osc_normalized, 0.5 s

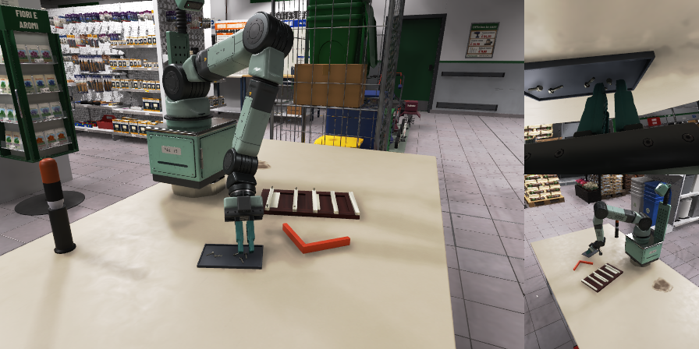R 371 -343 25, 36 -58 -73, 85 52 0, 14. Camera 700 -980 450, -39 86 -32, 91 41 0

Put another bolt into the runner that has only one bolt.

[-0.003, -0.004, -0.027, 0.000, 0.000, 0.000, 1.00]
